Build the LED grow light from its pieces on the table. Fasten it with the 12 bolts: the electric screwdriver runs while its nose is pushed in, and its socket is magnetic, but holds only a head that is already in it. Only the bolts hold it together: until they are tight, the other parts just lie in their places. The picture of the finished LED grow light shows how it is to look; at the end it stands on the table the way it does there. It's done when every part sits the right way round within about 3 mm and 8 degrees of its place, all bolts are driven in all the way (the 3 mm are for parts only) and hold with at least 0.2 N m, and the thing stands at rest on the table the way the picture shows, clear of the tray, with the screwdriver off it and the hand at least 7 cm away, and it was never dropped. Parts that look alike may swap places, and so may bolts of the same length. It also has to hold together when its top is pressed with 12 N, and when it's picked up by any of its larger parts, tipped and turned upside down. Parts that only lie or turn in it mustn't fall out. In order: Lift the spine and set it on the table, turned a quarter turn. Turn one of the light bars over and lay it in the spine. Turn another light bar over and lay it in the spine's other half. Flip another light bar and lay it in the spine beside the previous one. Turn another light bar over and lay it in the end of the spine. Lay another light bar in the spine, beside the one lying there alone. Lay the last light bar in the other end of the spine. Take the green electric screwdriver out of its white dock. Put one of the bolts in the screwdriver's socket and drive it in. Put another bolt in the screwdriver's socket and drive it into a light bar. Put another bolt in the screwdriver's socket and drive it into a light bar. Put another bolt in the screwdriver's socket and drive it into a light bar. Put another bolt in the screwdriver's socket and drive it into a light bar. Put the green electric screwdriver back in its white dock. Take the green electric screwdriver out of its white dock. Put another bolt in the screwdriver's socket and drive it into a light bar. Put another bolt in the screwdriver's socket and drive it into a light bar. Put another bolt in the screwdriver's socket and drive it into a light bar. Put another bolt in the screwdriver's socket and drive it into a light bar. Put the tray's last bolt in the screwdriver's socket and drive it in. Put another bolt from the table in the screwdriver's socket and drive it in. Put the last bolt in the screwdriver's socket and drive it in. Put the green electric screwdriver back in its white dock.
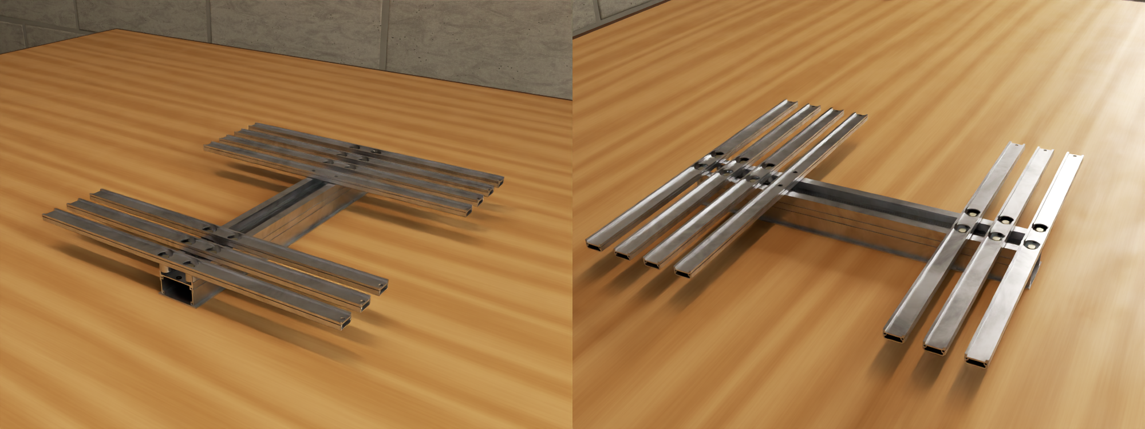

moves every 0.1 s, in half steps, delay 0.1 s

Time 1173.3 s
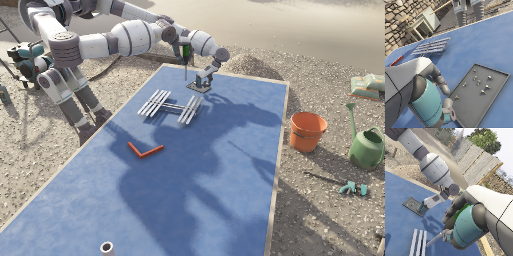C536 R495657623517598511559481579015t522543652i534574654m508581654e381608528 L524733684496600498591504540001t524457634i527427636m509445593e458647738

L489500495501554499500
L487498493503556500500
L489498492501554501500e505486455
L490500493503546500500
L494500497503534500500
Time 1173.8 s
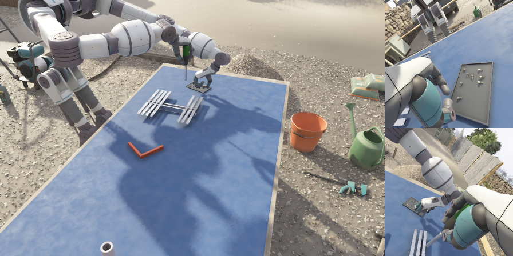C536 R495657623517598511559481579015t522543652i534574654m508581654e382608528 L521733683497600500600503494001t524457634i527427636m509445593e460645728

Rt500523491 L497500497503522500500
L499498499500512500500
L497500500500506500500
hold
hold
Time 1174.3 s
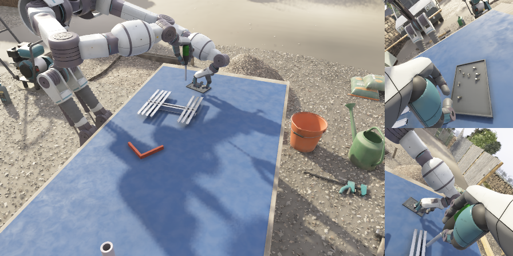C536 R495657623517598511559481579015t522543652i534574654m508581654e382608528 L521733683496600500599504485001t524457634i527427636m509445593e460644727

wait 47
Rm500485494
hold
hold
hold
hold
L500502503500498500500
L500504506
L500504508500496500500
